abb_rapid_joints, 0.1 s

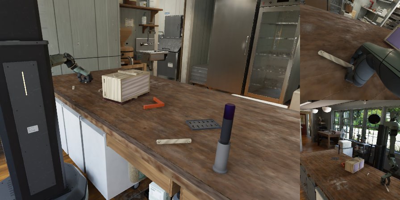R joints 51 21 70 -35 -71 89, 393 -548 -2, 19 -16 -97, -62 -78 1, 3, tips 22 39 129, 24 70 130, 8 52 89, -13 49 79. Torso joints 659. Base. Camera -1219 165 425, 70 -63 -32, -66 -75 2
MoveAbsJ [50.8,21.1,69.6,-35.3,-71.5,88.6], vmax, fine, tool0;
g_MoveTo 3.4;
Set_thumb [22.2,38.8,128.6];
Set_index [24.3,70.3,130.3];
Set_middle [7.8,52.5,89.2];
Set_ring [-13.4,48.5,79.4];
Set_torso [658.9];
Set_base [0.0,0.0,0.0];

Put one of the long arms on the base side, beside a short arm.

MoveAbsJ [50.8,21.1,69.5,-35.4,-71.4,88.7], vmax, fine, tool0;
g_MoveTo 0.4;
Set_thumb [22.3,40.8,127.6];
Set_index [24.5,67.8,129.0];
Set_middle [7.8,52.4,85.3];
Set_ring [-13.4,48.5,75.5];
